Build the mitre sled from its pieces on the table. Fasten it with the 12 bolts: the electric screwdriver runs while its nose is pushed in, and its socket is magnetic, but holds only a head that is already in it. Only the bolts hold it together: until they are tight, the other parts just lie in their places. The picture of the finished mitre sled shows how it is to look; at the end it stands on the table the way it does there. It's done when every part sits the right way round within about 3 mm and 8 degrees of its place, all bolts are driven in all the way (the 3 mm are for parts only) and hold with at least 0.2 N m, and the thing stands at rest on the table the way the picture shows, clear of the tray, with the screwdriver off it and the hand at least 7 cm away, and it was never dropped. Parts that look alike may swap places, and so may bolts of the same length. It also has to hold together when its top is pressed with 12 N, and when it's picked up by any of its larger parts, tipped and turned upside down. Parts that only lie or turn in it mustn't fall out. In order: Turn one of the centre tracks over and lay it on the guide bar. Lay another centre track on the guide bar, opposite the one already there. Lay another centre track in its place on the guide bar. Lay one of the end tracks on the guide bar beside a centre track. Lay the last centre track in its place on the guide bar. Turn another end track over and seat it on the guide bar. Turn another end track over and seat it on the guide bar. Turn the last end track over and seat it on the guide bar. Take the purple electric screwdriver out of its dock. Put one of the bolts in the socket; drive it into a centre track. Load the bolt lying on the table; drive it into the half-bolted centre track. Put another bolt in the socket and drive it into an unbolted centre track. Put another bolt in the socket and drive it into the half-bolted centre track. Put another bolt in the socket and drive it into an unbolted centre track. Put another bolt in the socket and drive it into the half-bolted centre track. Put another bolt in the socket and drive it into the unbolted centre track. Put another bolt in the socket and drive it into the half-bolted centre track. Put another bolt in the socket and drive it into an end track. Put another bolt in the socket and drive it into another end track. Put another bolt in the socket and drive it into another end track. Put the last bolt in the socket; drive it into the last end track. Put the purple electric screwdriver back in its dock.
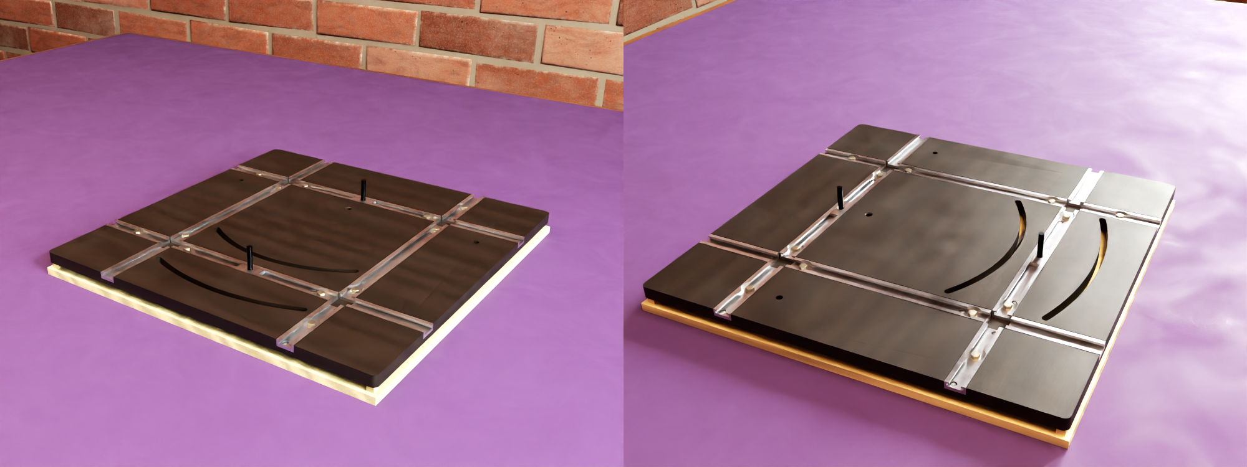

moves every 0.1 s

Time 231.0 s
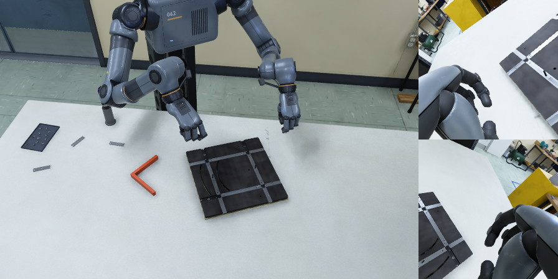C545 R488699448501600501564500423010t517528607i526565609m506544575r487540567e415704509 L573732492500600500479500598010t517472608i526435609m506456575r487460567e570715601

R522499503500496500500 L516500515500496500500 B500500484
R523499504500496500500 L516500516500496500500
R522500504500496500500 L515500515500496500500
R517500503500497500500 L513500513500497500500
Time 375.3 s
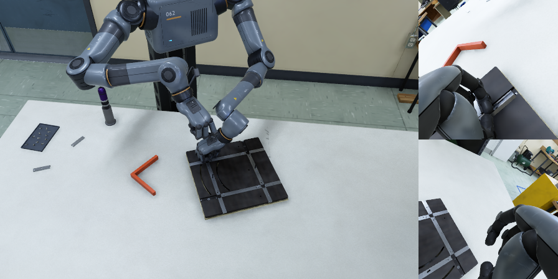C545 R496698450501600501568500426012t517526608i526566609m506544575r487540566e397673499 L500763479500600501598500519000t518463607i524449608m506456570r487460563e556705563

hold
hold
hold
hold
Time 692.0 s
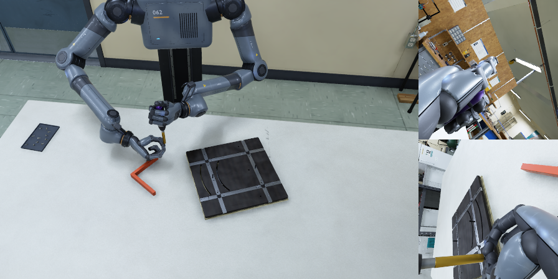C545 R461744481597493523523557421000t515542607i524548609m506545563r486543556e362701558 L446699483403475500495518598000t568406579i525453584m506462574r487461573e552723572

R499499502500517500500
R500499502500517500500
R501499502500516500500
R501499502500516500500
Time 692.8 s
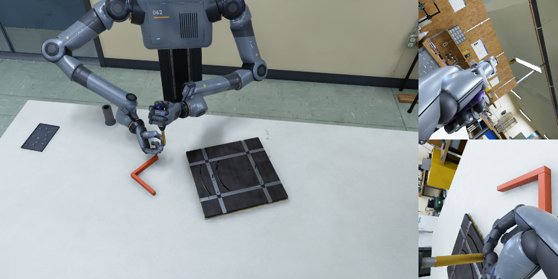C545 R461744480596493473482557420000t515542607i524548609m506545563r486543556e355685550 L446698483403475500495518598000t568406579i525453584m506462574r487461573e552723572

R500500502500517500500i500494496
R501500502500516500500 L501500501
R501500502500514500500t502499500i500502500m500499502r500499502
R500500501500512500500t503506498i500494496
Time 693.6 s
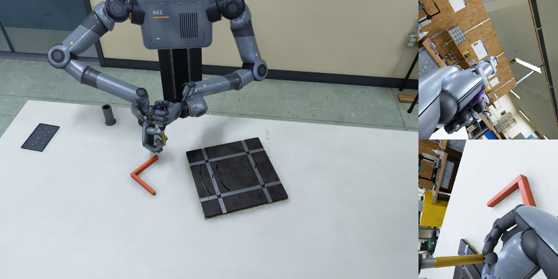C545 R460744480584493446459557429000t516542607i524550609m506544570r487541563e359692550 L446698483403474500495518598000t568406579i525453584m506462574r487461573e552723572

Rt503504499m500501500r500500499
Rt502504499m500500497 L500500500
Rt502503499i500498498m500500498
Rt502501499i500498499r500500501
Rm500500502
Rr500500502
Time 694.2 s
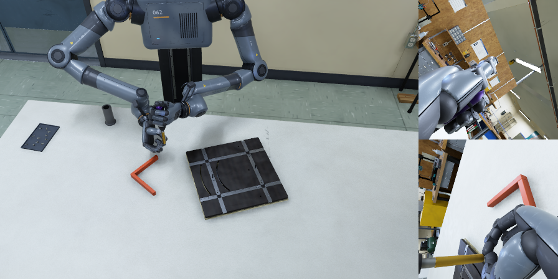C545 R460744480584493446459557429000t516542607i524549609m506544570r487541562e359692550 L446699483403475500495518598000t568406579i525453584m506462574r487461573e552723572

hold
Ri500499499m500500501
Rm500500501r500500501
hold
R501499499500496500500t502502499
R500499499500492500500
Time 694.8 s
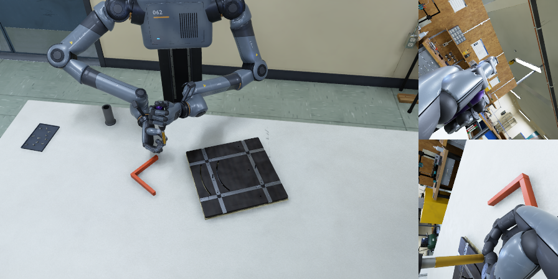C545 R460744480586493449462557427000t516542607i524549609m506544572r487541564e358691550 L446698483403475500495518598000t568406579i525453584m506462574r487461573e552723572

R499500499500488500500i500498499
R500500499500486500500r500500499
R499499499500484500500m500500499
R499499499500483500500 Lm500499497
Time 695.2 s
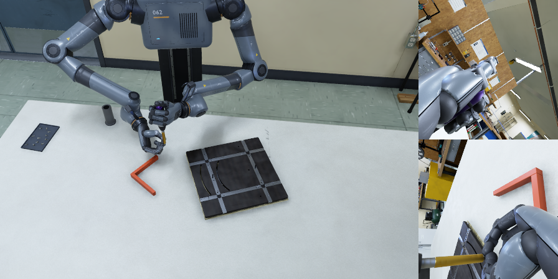C545 R460744480595493469479557421000t516542607i524549609m506544571r487541563e356687550 L446699483403475500495518598000t568406579i525453584m506462574r487461573e552723572

R500499498500483500500i500499499
R500499498500483500500m500500501r500500501
R501499499500483500500
R502499499500483500500i500498498e507539536
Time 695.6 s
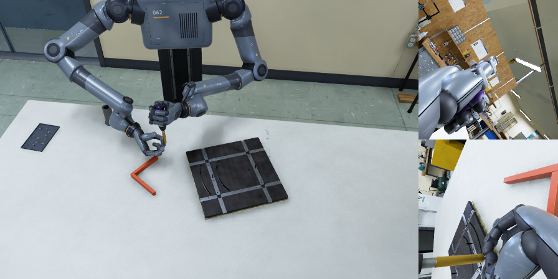C545 R462744480600493495500557418000t516542607i524550609m506544572r487541564e355689554 L446699483403475500495518598000t568406579i525453584m506462574r487461573e552723572

R499500499500484501500t502502499m500500499r500500499
R497501499500485501500t502503499i500497498m500500498r500500498 L500499501
R499500498499484500500
R501500498500483499500m500500498r500500498
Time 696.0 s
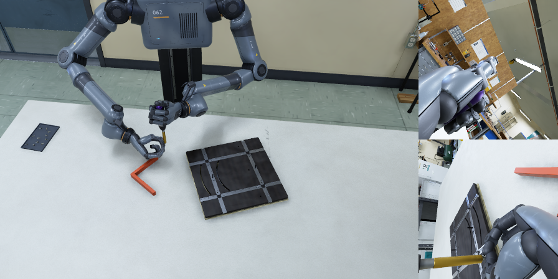C545 R461744481598493519520557420000t516543607i524550609m506544570r487541562e361704563 L446698483403475500495518598000t568406579i525453584m506462574r487461573e552723572

R501499499500483499500 L500500500
R501499499500483500500t502502499
R501499499500483500500t502505497i499492496
R501499499499483500500t502502499i500498499
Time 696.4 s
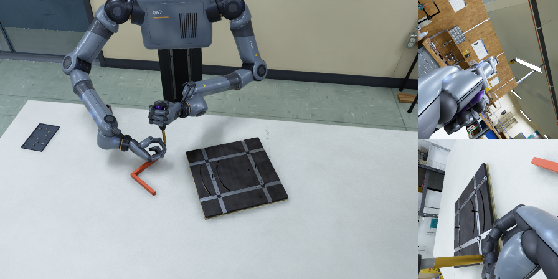C545 R461744481590492543540557428000t516543607i524549609m506544569r487541561e367706556 L446698483403475500495518598000t568406579i525453584m506462574r487461573e552723572

R502499499499484500500t502505497i499492495m500500499r500501499
R501500499500486501500m500500497r500501498
R501500499500488501500r500500497
R501499500500491500500m500500497r500501497
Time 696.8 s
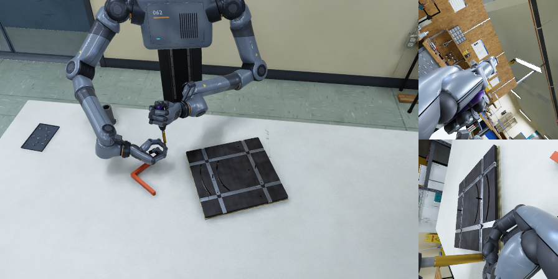C545 R461744481579493561553557437000t515543607i524547608m506544566r487542559e373706547 L446699483403475500495518598000t568406579i525453584m506462574r487461573e552723572

R500499500500495500500t502499501i500502501
R500500500t503503498i500496497r500501500
Rt503503499m500500501r500499501
Rt502499500i500502500m500500502r500499502
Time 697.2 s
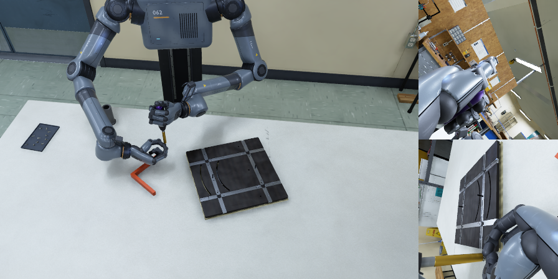C545 R461744482577493563555557439000t515543607i524548608m506544566r487542558e375706544 L446699483403475500495518598000t568406579i525453584m506462574r487461573e552723572

R500499500m500500505r500499504
Rm500500506r500499505
Rt502503499i500498499r500499505
Rt502507497i499492496m500500499r500500499
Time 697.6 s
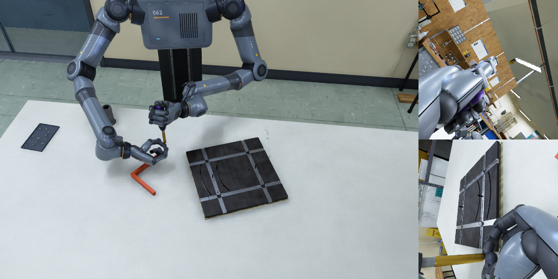C545 R461744482577493563555557439000t516542608i524550609m506544572r487541564e374706545 L446699483403475500495518598000t568406579i525453584m506462574r487461573e552723572

L500500500
Rt502502499i500499499m500500497
Rt503505497i499493496m500500497r500500497
Rt503505497m500500497
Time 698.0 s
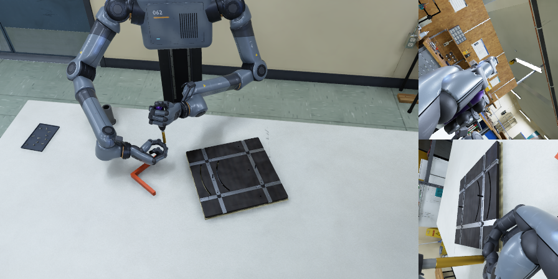C545 R461744481577493563555557439000t515544607i524547608m506544568r487541560e374706545 L446699483403475499495518598000t568406579i525453584m506462574r487461573e552723572

Rm500500497r500501497 L500498501
Rm500500497 L500495501
Rm500501498r500501498 L500493501
Rm500501498r500501499 L500492501
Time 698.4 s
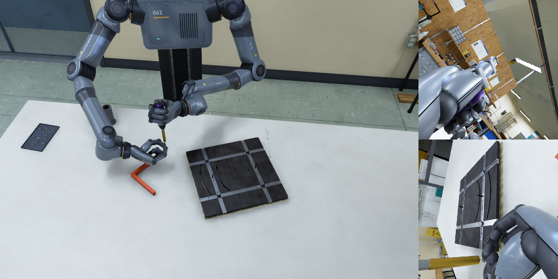C545 R461744482577493563555557439000t515544607i524546608m506545564r487542557e374706545 L446697483403475499495518598000t568406579i525453584m506462574r487461573e550724573

L501493500
L501495500
L500497500
hold
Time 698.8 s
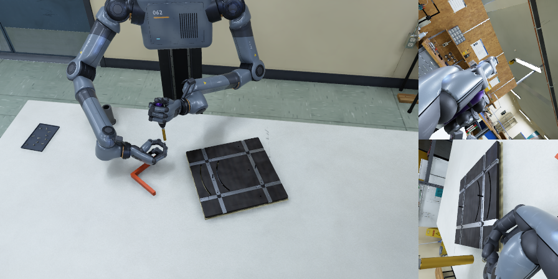C545 R461744482577493563555557439000t515544607i524546608m506545563r486543557e374706545 L446695483403475500495518598000t568406579i525453584m506462574r487461573e550724574

hold
hold
hold
Rt502498501i500505501m500499502r500499502
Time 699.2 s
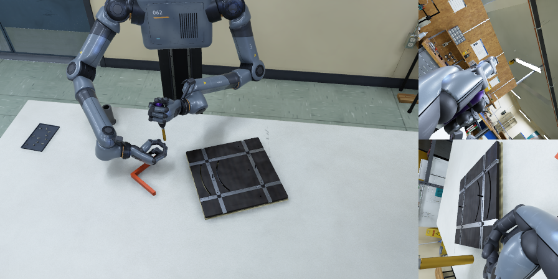C545 R461744482577493563555557439000t515544606i524545607m506545563r486543557e374706545 L446695483403475500495518598000t568406579i525453584m506462574r487461573e549724574

Rm500499506r500498505
Rm500499508r500498507
Rt502501500i500500499m500500507r500499506
Rt502504498i500496498m500500503r500500502
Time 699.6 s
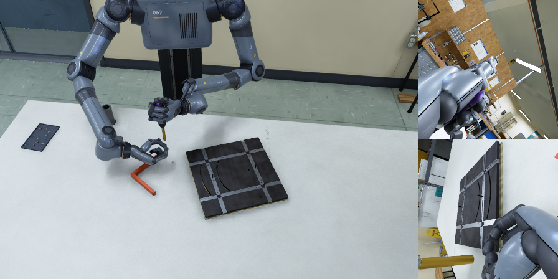C545 R461744482577493563555557439000t516543607i524550609m506544571r487541564e374706545 L446695483403475500495518598000t568406579i525453584m506462574r487461573e549724574

Rm500500498r500501498
Rr500500497
Rt502501499i500499499r500500498
Rt502501500m500500501r500500501
Rm500500502r500500502
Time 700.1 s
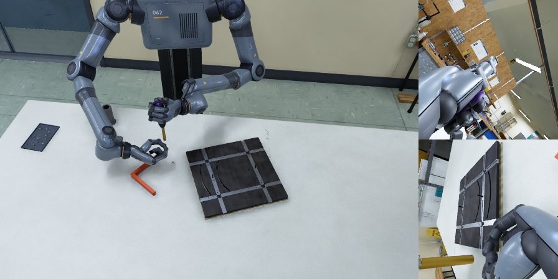C545 R461744482577493563555557439000t516543607i524549608m506544569r487541561e374706545 L446695483403475500495518598000t568406579i525453584m506462574r487461573e549724574

Rt502502499i500498499
Ri500498499
hold
Ri500499499
hold
Rm500500501r500500501
Ri500498499
Rm500500499r500499500
Rm500500499r500500499
hold
hold
hold
hold
Rm500500501
Rr500500501
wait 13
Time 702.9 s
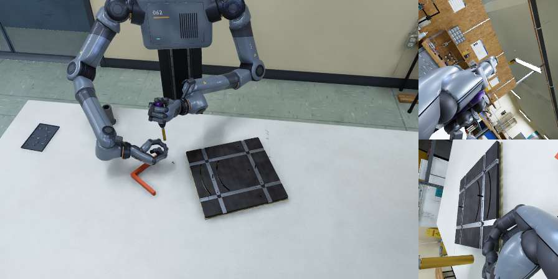C545 R461744482577493563555557439000t516544607i524549608m506544572r487541564e374706545 L446695483403475500495518598000t568406579i525453584m506462574r487461573e549724574

R500500501500501500500
R500500501500506500500
R499500501500511500500
R498500502500514500500
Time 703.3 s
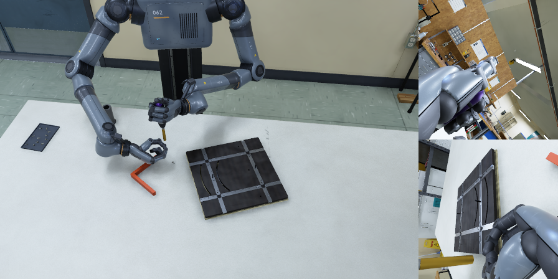C545 R461744481584493554547557433000t516544607i524549608m506544572r487541564e372706548 L446695483403475500495518598000t568406579i525453584m506462574r487461573e550724574

R499500502500514500500
R499500502500514500500
R500500501500514500500
R499500501500514500500
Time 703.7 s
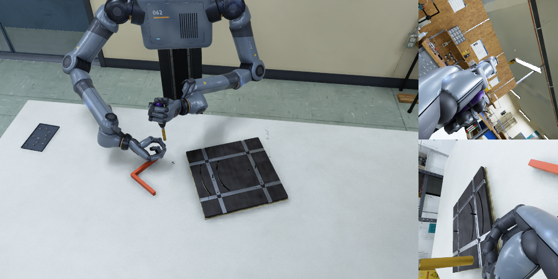C545 R461744481594493535532557424000t516544607i524549608m506544572r487541564e366706558 L446695483403475500495518598000t568406579i525453584m506462574r487461573e550724574

R500500502500512499500
R500500502500507499500
hold
hold
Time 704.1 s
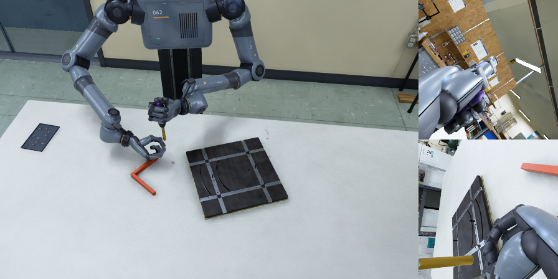C545 R461744481596493526526557422000t516544607i524549608m506544572r487541564e364706562 L446695483403475500495518598000t568406579i525453584m506462574r487461573e550724574

hold
hold
hold
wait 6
R500500500500501500500
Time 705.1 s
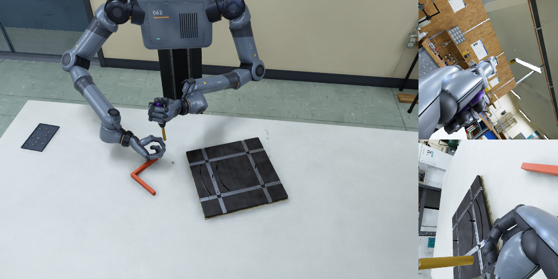C545 R461744481596492526526557422000t516544607i524549608m506544572r487541564e364706562 L446695483403475500495518598000t568406579i525453584m506462574r487461573e549724574

R500500500500505501500
R500500501500510501500e491492506
R500499502500513500500
R500499502500514500500
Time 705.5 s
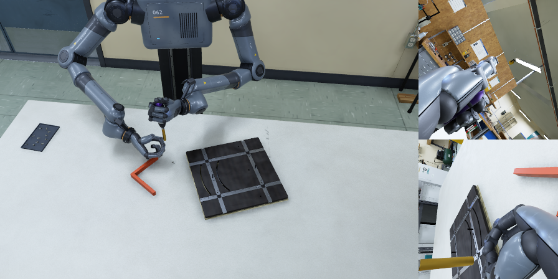C545 R461744481599493511513557419000t516544607i524549608m506544572r487541564e361704564 L446695483403475500495518598000t568406579i525453584m506462574r487461573e550724574

R500500502500513500500
R504499502500511499500e486473480
R504498502500510499500
R498499501500512500500
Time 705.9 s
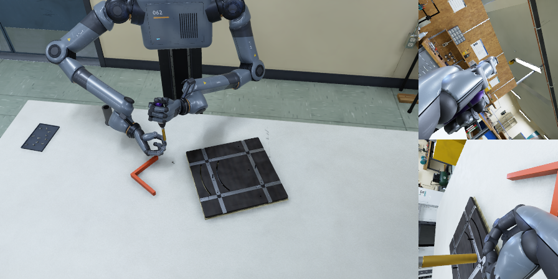C545 R462744481600492494499557418000t516544607i524549608m506544572r487541564e355692556 L446695483403475500495518598000t568406579i525453584m506462574r487461573e549724574

R495500500500513500500
hold
R500501501500502501500
hold
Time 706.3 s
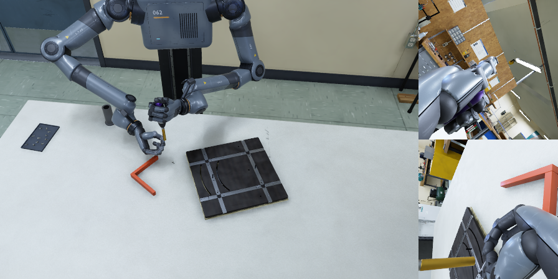C545 R461744481598493484491557418000t516544607i524549608m506544572r487541564e355684549 L446695483403475500495518598000t568406579i525453584m506462574r487461573e549724574

hold
hold
hold
hold
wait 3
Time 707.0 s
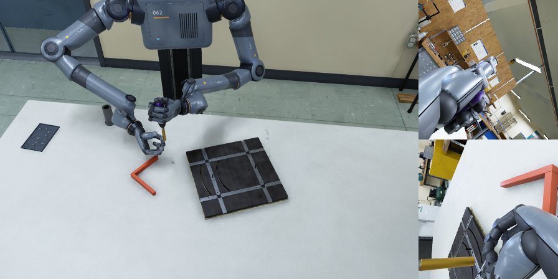C545 R461744480599493484491557418000t516544607i524549608m506544572r487541564e355684549 L446695483403475500495518598000t568406579i525453584m506462574r487461573e549724574

hold
hold
R501499501500504499500
R501499502500510499500
R501499502500513500500
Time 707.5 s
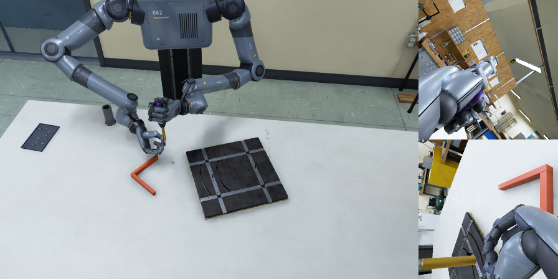C545 R461744481596492475483557419000t516544607i524549608m506544572r487541564e355684548 L446695483403475500495518598000t568406579i525453584m506462574r487461573e549724574

R501500502501514500500
R501500502500514500500e506504495
R501500502500514500500
R501500502500514500500
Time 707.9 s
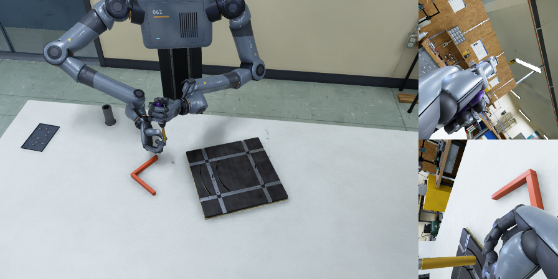C545 R461744480589493455467557425000t516544607i524549608m506544572r487541564e358686546 L446695483403475500495518598000t568406579i525453584m506462574r487461573e550723573

R501501502500513500500
R501500501500508500500
hold
R500500500500501500500
